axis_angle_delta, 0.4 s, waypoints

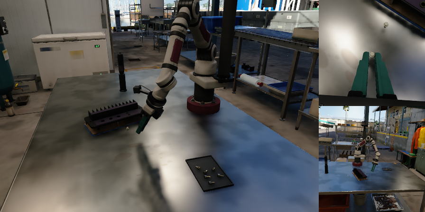R 377 199 44, 34 -34 -88, -70 -72 0, 11. Camera 518 965 480, -25 -88 -40, -96 29 -2

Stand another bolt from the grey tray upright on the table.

position: 2.1 -3.5 -1.0; rotation: -0.67 -0.74 -0.06 7.7; gripper: 0.9
